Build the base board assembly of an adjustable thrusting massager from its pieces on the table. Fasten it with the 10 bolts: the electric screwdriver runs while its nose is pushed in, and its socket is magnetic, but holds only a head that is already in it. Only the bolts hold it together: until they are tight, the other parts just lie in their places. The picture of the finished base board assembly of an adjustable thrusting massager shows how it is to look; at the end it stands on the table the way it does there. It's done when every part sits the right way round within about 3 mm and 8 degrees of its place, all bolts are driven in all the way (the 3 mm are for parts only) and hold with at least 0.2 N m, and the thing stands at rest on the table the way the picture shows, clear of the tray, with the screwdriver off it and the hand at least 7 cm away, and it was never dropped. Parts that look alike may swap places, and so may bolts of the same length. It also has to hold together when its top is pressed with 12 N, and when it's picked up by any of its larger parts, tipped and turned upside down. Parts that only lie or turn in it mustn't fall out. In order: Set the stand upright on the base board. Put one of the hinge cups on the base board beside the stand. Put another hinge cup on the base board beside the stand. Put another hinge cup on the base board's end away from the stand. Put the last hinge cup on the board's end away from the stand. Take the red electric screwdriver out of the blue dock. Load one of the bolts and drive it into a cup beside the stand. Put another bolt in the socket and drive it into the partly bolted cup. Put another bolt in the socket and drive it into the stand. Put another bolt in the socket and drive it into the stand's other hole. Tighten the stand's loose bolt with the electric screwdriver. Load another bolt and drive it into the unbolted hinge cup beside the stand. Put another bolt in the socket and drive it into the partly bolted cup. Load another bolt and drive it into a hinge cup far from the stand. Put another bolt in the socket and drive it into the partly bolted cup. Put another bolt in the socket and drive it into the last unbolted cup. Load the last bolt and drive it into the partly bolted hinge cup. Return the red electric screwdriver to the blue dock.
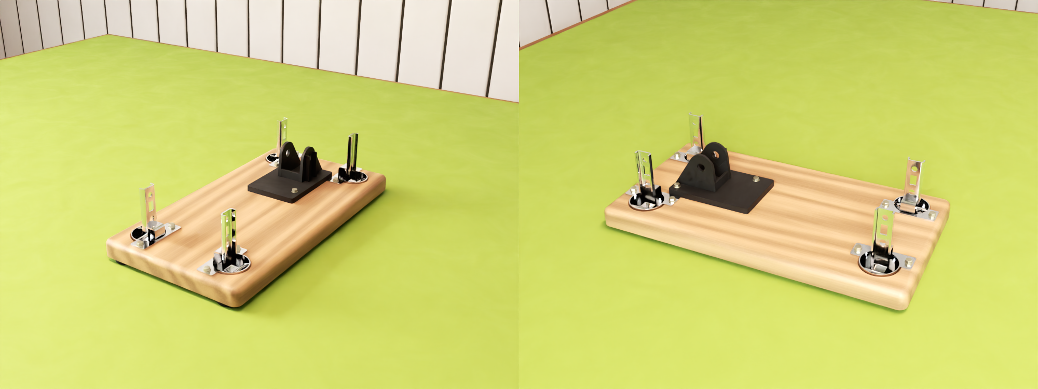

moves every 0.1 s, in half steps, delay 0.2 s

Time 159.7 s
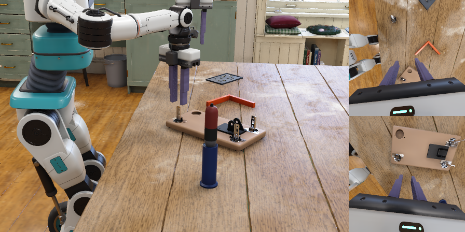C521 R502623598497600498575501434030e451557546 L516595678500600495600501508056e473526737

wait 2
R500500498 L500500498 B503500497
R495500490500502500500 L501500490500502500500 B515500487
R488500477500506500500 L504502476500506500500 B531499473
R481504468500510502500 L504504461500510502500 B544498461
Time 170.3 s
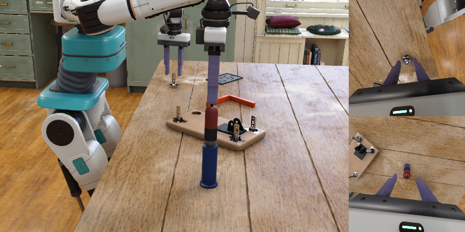C521 R522591523496600502490501401070e453546536 L503641727502600505406500534044e478546795

L500510500
hold
hold
L500500500500500500460
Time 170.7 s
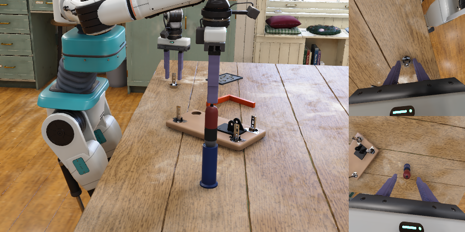C521 R522591523496600502490501401070e453546536 L503645727502600505406500533044e479548794

L500500500500500500460
L500500500500500500460
hold
L500500500500500500475
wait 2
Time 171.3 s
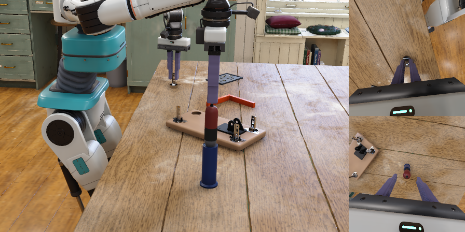C521 R522591523496600502490501401070e453546536 L503645727502600505406501533015e479548794

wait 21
L500494500
L500486500
L501474496500504500500
L501462489500510500500
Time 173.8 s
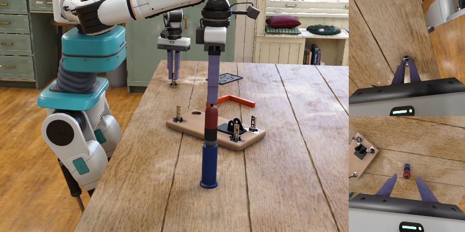C521 R522591523496600502490501401070e453546536 L503644727502600505406500533015e479548794

L506462476500526500500
L511470456500548500500
L513480441500566500500
L515486432500576500500e567478441
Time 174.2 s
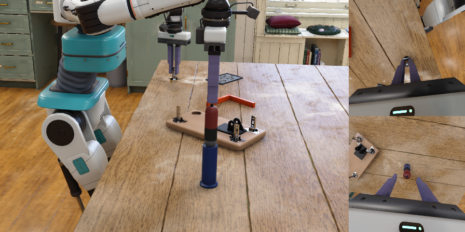C521 R522591523496600502490501401070e453546536 L503637724503600504410501543015e480546794

L514488428500582500500
L516488426498582501500
L516488426498582501500
L516490428498582501500e548486430
